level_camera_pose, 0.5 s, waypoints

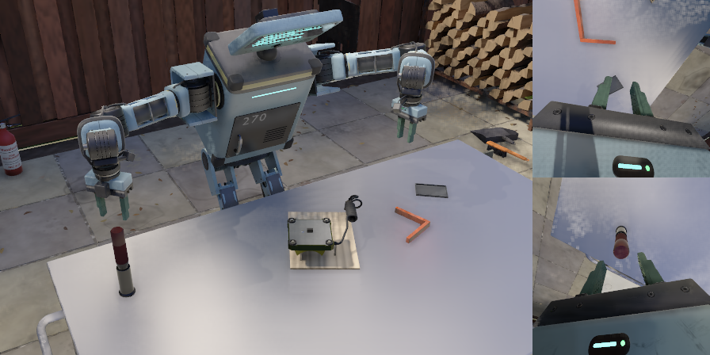R -410 891 1294, 0 100 1, 96 0 -28, 56. L 460 898 1747, 0 100 0, -60 0 80, 34. Base. Camera 1170, 0 52 86, 100 0 0
R397723574500600501596500472056 L615725687500600500440500580034 B500500500

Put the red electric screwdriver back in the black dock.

done
